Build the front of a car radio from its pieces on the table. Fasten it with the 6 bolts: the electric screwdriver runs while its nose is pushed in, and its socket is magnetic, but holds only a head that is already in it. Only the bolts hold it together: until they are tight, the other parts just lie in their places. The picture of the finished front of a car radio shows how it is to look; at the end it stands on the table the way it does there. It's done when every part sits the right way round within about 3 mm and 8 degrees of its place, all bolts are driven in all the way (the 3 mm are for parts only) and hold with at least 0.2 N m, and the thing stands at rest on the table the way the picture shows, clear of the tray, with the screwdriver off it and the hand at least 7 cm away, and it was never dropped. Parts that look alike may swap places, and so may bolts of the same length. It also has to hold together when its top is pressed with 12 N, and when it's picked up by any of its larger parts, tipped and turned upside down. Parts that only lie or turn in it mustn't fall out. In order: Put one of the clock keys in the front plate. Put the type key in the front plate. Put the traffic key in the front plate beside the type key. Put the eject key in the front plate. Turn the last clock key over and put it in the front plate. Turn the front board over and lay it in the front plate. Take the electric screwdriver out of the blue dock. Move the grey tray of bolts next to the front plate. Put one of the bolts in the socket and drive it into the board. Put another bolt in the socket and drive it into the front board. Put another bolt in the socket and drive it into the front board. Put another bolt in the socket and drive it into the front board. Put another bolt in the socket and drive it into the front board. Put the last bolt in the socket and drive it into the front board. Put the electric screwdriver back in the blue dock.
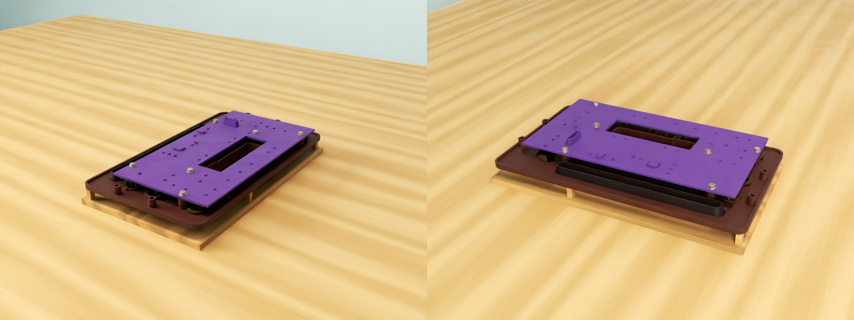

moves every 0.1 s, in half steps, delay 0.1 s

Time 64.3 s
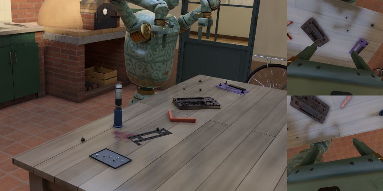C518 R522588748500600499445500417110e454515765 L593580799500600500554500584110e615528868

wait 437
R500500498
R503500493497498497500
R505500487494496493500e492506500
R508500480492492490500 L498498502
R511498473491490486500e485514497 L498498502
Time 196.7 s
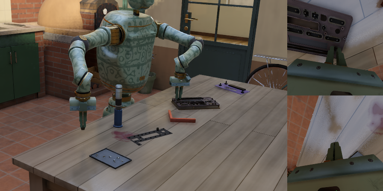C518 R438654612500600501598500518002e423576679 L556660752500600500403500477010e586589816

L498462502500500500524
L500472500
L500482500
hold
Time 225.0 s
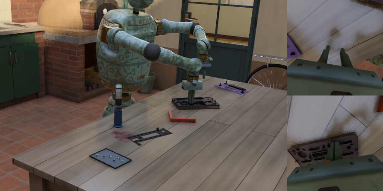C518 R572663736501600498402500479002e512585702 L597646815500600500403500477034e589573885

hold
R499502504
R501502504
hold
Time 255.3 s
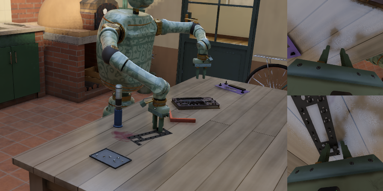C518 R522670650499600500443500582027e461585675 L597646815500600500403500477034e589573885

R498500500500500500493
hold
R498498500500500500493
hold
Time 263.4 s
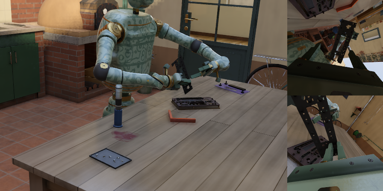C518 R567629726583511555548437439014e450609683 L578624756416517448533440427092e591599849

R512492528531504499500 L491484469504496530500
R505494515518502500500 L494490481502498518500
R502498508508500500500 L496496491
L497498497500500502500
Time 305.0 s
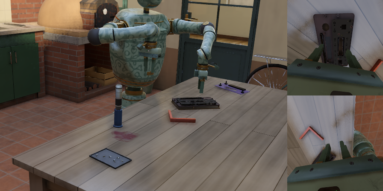C518 R509614714500600499411500546031e438570715 L588649753500600500497500400072e601566819

L525500531500506500500
L540500551500510500492
L554500568500516500500
L562500577500518500492
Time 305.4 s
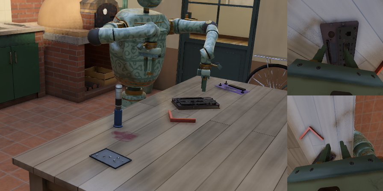C518 R509614714500600499411500546031e438570715 L597649764500600500489500401055e609563828

L564500578502518502500
L562498579502520502500
L564498578502520500500
L564500578502518500500
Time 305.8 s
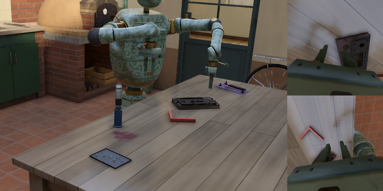C518 R509614714500600499411500546031e438570715 L609649779499600500476500403047e616562841

L564500580502518502500
L566496578500520502500
L568498579500520500500e517506580
L569498581502518500500e514518583
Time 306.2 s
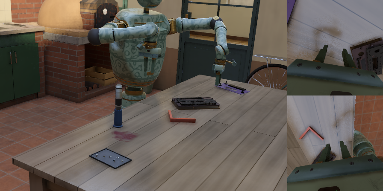C518 R509614714500600499411500546031e438570715 L626649799499600500460500408047e623561863

L569502581502518500500
L569506581502518500500e505516571
L569504581502518500500e501520571
L567502582502520502500
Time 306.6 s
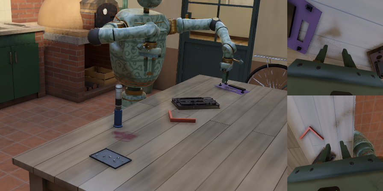C518 R509614714500600499411500546031e438571715 L641650817499600502448501415047e624565880

L567500582500520502500
L567500584500520500500
L565500584502518500500e490516549
L564500580502518500500
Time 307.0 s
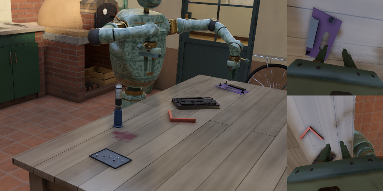C518 R509613714500600499411500546031e438570715 L656650836498600502435500424047e622568892

L559506575500518500500
L549512565500516500500
L537518547502512500500
L522524528502506500500
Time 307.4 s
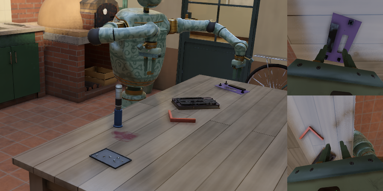C518 R510614714500600499411500546031e438570715 L667653850498600503427500432047e621570896

L511522512500504498500
L503516503500502498500
L500510502
L500502500
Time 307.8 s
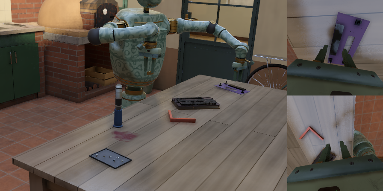C518 R509614714500600499411500546031e438570715 L668657852498600503426501433047e621572895

hold
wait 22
L498502500
L498506498
L498514498
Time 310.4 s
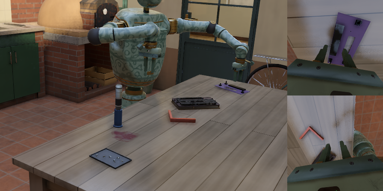C518 R509614714500600499411500546031e438570715 L668657852498600503426501433047e621572895

L498526500
L498534500
L498534500500500502500
L498530502
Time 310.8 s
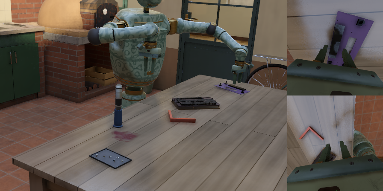C518 R509614714500600499411500546031e438570715 L668662851498600503426501433047e621574893

L498524502
L498516500
L500510500
L500506500
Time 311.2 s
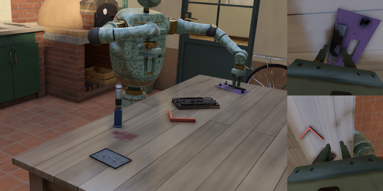C518 R509614714500600499411500546031e438570715 L667668852497600503426500433047e622577891

hold
L498498500
hold
hold
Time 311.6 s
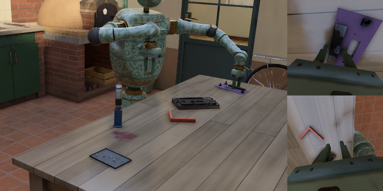C518 R509614714500600499411500546031e438570715 L667669852497600503426500433047e622577891

hold
L500500502500500500493
hold
hold
L500498500500500500493
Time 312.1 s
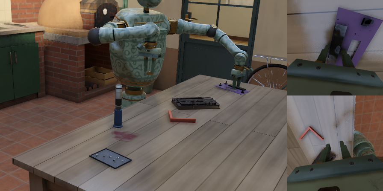C518 R509614714500600499411500546031e438570715 L667669852497600503426500433040e622577891

hold
L498498500500500500493
hold
L500498500500500498493
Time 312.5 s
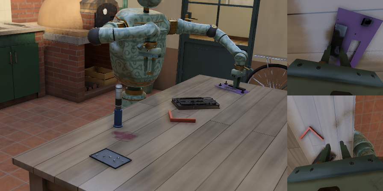C518 R510614714500600499411500546031e438570715 L667669852497600503426500433028e622577891

hold
L500500500
L500500500498500500504
hold
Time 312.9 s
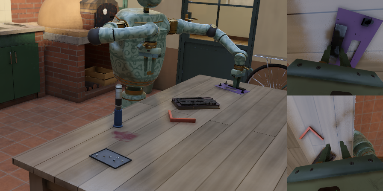C518 R509614714500600499411500546031e438570715 L667669852498600503426501433027e622577891

hold
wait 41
L500498500
L500494500
L500482500
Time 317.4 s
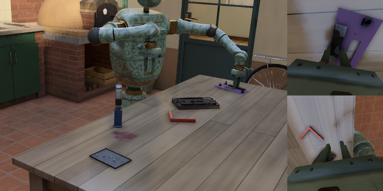C518 R510614714500600499411500546031e438570715 L667669852498600503426500433027e621577892

L498470500
L498454500
L498438500
L493426497500496502500
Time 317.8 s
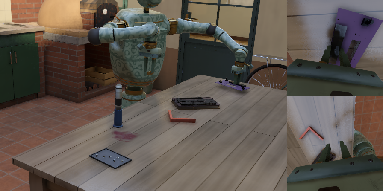C518 R510614714500600499411500546031e438570715 L667659852498600503426500433027e621573896

L488418492499492504500
L475422481494486510500e495470515
L460436468489476517500
L443452455489466523500
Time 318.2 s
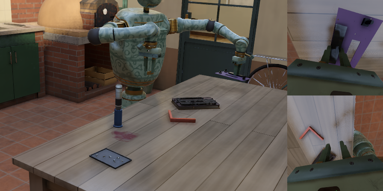C518 R509613714500600499411500546031e438570715 L664644849494600499432495427027e620568899

L428466444486458528500
L417474436484452532500
R500498502 L410476434486450538500
R508500507505504495500 L407474430489450541500
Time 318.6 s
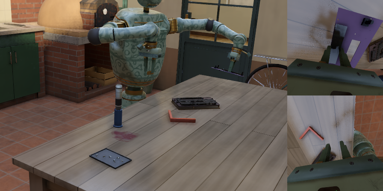C518 R510613714500600499411500546031e438570715 L645637834473594481468472409027e619568902

R519504510510508490500 L409474428491452543500
R533508519519514484500 L409474430493454544500e502504498
R548510531527520476512 L409474432494456548500
R564514539534524470500 L409472432497458550500
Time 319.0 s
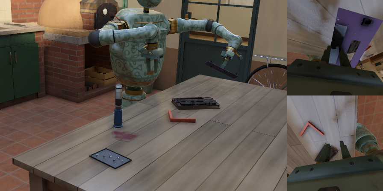C518 R517615719512598513417503556040e439575715 L625632818453580463513464407027e619569901

R575514545542528466500 L412472433499460551500
R582514548550530465500 L410472434501462553500
R584512547554530466500 L410474434504464554500
R582510548556528467500 L413474437504468556500e507514478
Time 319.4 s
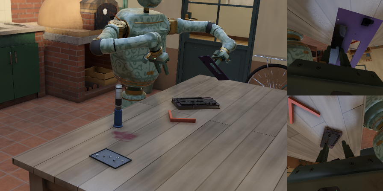C518 R532618727537585537430500571043e441583716 L608627805440562449547476415027e620572899

R580508548557526469500 L415470439504472558500
R580508548559524471500 L415468437509474559500
R578506547562520472500 L413468437509478561500
R575504545562516474500 L415468437509482561500
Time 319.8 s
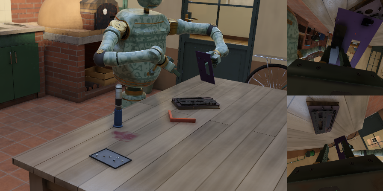C518 R552620739563548561442476578043e447604721 L587620789429532437569511428027e622577891

R573504544560512477500 L419470438509486559500
R563504535555510478500 L429476446510490553500
R551502528545508482500 L442480457508492545500
R535500521534504488500 L456484469505494534500
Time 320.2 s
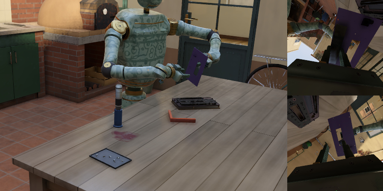C518 R564621746571515569443456569043e455617728 L573615778426510433564540435027e622584883

R523500513523502491500 L473490479503496522500
R512502508511502495500 L485496489503498512500
L495498497501500504500
hold
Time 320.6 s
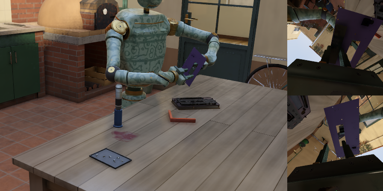C518 R569622749573501569441449563043e460624733 L568613774427501432559551437027e622590878

hold
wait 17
R500498502
R503498505
R508498508
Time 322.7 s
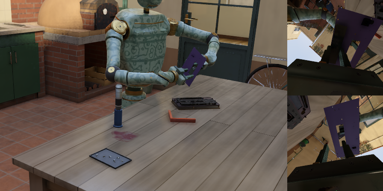C518 R569622749573501569442449563043e460624733 L568613774427501432559551437027e622590878

R516500515502500498500
R522502524
R524502527
R526500527502500500500
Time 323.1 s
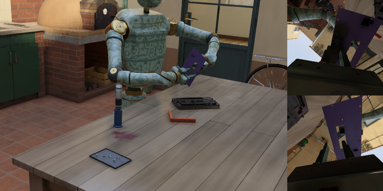C518 R574622754573500569441449562043e464626735 L568613774427501432559551437027e622590878

R524500524
R518498519
R516498515
R513498514
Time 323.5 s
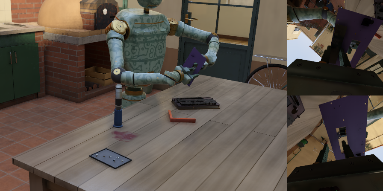C518 R579622758573499569441448562043e468627737 L568613774427501432559551437027e622590878

R508498508
R503498505
R501500504
hold
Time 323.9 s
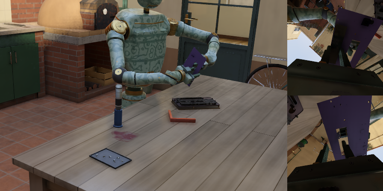C518 R580622759573499569441448562043e469627737 L568613774427501432559551437027e622590878

hold
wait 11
R500498500500500500492
hold
R498498500500500500492
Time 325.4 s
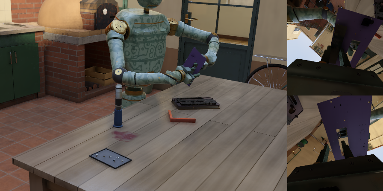C518 R580622759573499569441448562035e469627737 L568613774427501432559551437027e622590878

hold
R498500502500500500492
hold
hold
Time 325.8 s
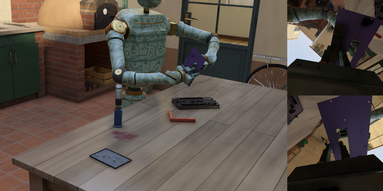C518 R580622759573499568441448562027e469627737 L568613774427501432559551437027e622590878

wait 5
L498498500498500500516
hold
L498500500
hold
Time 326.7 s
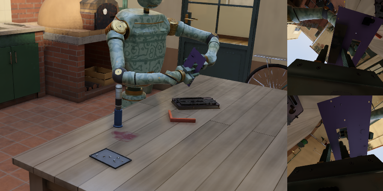C518 R580622760573499569441448562027e469627737 L568613774427500432559551437043e622590878

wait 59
L500500502
L505498505
L513498512
L523498522
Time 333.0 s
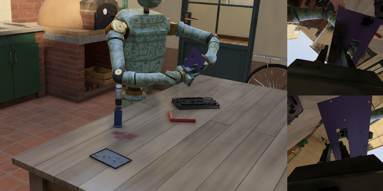C518 R580622760573499569441448562027e469627737 L569613774427500432559550437043e622590880

R500498500500500500500 L533500532
R500498500498500500500 L546500543
R500502498495500505500 L556500551499500496500
R501508496489500515500 L559498555496500491500
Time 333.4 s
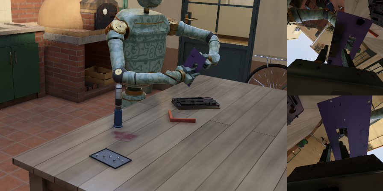C518 R580622759573500569441449563027e469627737 L576613781427500432559550437043e621588886

R501512494480500523500 L554496550492502483500
R500518490470500533500 L545498539486502472500
R499524484464498541500 L535500529479504462500
R495528479459498546500 L525500519475506452500e497476515
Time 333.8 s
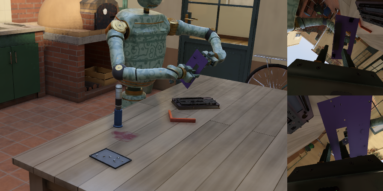C518 R580625758571523567450450571027e470619730 L588613792427506432565538434043e620583896

R494528475456500551500 L517500513474510444500
R494526475454500551500 L513500512471512441500
R494526475454500551500 L513502512471514443500
R494524473454500551500 L515502511473516442500
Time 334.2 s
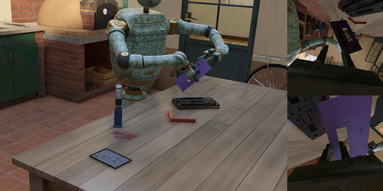C518 R580632753554567552465462586027e478599722 L592613795428522434567496426043e619579899

R492522473456500551500 L515502511473520442500
R490520473456500551500 L515502511473522442500
R491522475459500546500 L513502514474524444500
R492526481465500536500 L515502513476528446500
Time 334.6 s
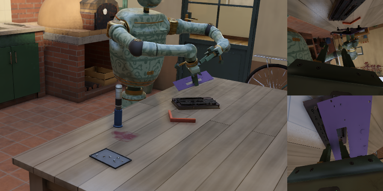C518 R579638746518597518477487596027e499579725 L596614798434543438539450423043e619576901

R493534487475500528500 L517502513478530445500
R496540493485500517500 L515500511478532447500
R500542498494500510500 L515500513479536449500
R500538502 L515500513481538449500
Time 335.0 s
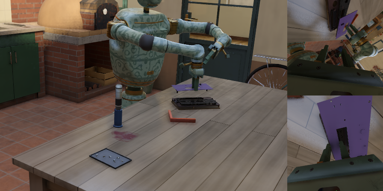C518 R578645743501600501479499598027e506577731 L600614800440557444501430428043e619574901

R501530504500498500500 L517500513481540451500
R498520502 L517498513484542452500
R498510502500500500500 L517500513484544454500
L517500513486546454500e504482491
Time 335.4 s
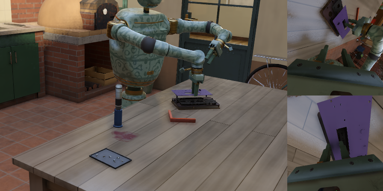C518 R578653743499600500478500598027e508581733 L604614803450573453448431449043e619571900

R498500502 L517500515488548455500
L516498515489550457500
R500496500 L516500515491552459500
L516500515493554460500
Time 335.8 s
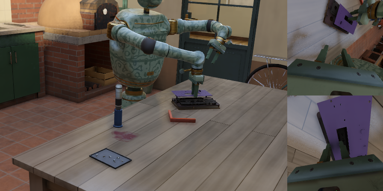C518 R578654743499600499479500598027e508582732 L608614806459583462417449477043e620569899

L517500513494556464500
L517500513497556466500
L516500515499556466500
L516498515501558467500e503478485
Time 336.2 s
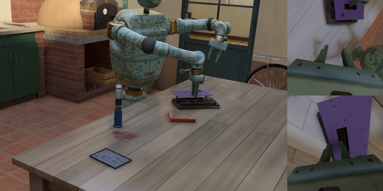C518 R578654743499600499479500598027e508582732 L612615809472593474405478522043e621565895

L517498515503560469500
L517496513504560472500
L517496515507560474500
L517496515509560476500
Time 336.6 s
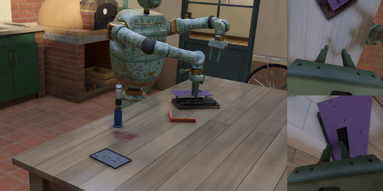C518 R578653743499600499479500598027e508582732 L616614812485598487422497563043e621561892

L517496513510556479500
L515496511509546484500
L510498508508536488500
L505498505506524490500
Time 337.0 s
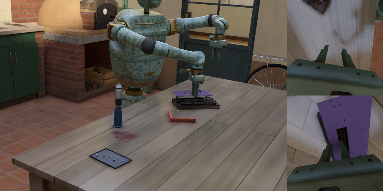C518 R578653743499600499479500598027e508582732 L619614815497600497453501588043e621557889

L501498504503512495500
L500498502
L500498502
hold
